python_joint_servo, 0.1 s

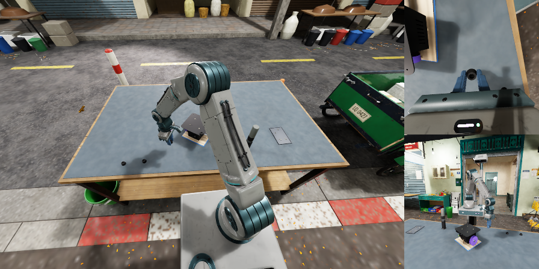R joints -18 41 21 103 -21 40 -17, 487 285 98, 0 0 -100, -93 37 0, 24. Torso joints 511. Base. Camera -1 143 756, 62 -6 -78, -10 -99 0
arm.servo_j([-0.319, 0.709, 0.360, 1.801, -0.367, 0.695, -0.302])
arm.gripper.move(0.024)
torso.move(0.511)
base.move(0.000, 0.000, 0.000)

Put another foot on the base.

arm.servo_j([-0.266, 0.683, 0.339, 1.725, -0.303, 0.782, -0.259])
arm.gripper.move(0.000)
